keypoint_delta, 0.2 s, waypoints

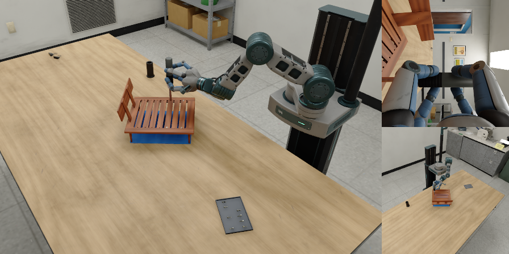R -92 759 1397, -82 0 57, 40 -71 58, 42, tips 0 -31 156, 30 0 157, 0 30 157, -30 0 156. Base. Camera 1746, 0 61 79, 100 0 0

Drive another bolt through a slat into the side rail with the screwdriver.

R500497500505491508493512491t501518493i459509474m510458473r529511485 B500500500
